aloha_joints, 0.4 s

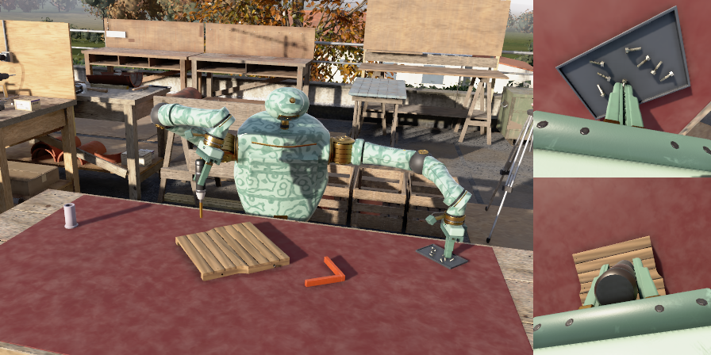R joints 155 46 -114 106 -123 129 -110, 527 -297 264, 16 -33 -93, -91 -42 0, 32. L joints 108 72 -96 71 123 -100 114, 542 565 15, 0 0 -100, -100 9 0, 2. Torso joints 148. Base. Camera 2092 -129 826, -94 3 -33, 2 100 3
[1.878, 1.262, -1.682, 1.244, 2.141, -1.740, 1.996, 0.02, 2.711, 0.800, -1.989, 1.850, -2.144, 2.258, -1.919, 0.29, 0.148, 0.000, 0.000, 0.000]

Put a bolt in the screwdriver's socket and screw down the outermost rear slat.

[1.902, 1.270, -1.673, 1.261, 2.162, -1.779, 2.023, 0.00, 2.670, 0.762, -1.948, 1.799, -2.109, 2.274, -1.828, 0.00, 0.148, 0.000, 0.000, 0.000]
